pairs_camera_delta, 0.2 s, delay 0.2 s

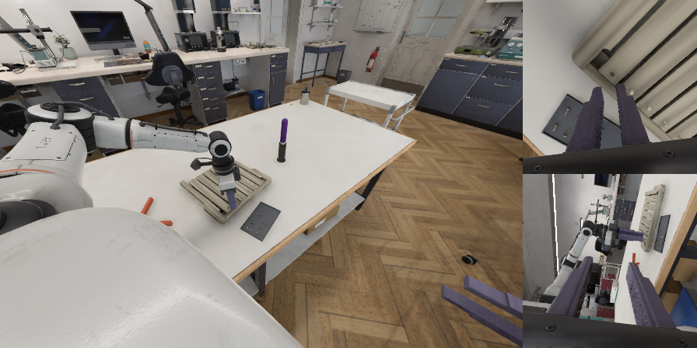R 364 213 316, -79 -41 46, 0 74 67, 46. L -108 112 662, 5 76 65, -22 -62 75, 18. Base. Head 38 42. Camera 1349, 0 -74 -67

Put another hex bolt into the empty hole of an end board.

R: position x=+0 y=+0 z=+0 rotation rx=+0.0 ry=+0.0 rz=+0.0 | L: position x=+8 y=+8 z=-5 rotation rx=-4.5 ry=-26.3 rz=-10.4 | base forward=+0 left=+0 turn_left=+0.0 | head pan=+0.2 tilt=+0.0
